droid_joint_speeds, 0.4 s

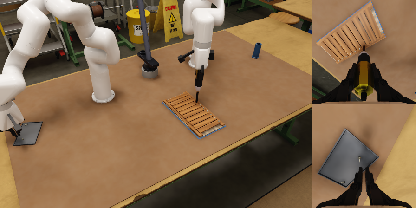R joints -47 20 -31 128 17 36 -105, 157 -788 47, 0 0 -100, 26 -97 0, 7. L joints 15 -7 24 128 2 59 -82, 389 60 201, 0 1 -100, -87 50 1, 33. Camera 1213 -668 900, -67 39 -64, 51 86 -1

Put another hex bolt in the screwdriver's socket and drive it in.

[0.00, 0.00, 0.00, 0.00, 0.00, 0.00, 0.00, 0.91, 0.00, 0.00, 0.00, 0.00, 0.00, 0.00, 0.00, 1.00]
